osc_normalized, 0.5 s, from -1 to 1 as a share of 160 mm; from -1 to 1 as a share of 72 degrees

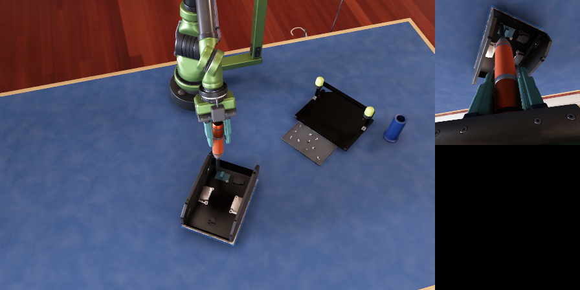R 342 -11 193, 36 0 -93, 3 100 1, 34. Camera 962 -178 1086, -55 15 -82, 26 97 0

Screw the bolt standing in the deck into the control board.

[0.001, 0.000, -0.032, 0.000, 0.000, 0.000, 0.48]
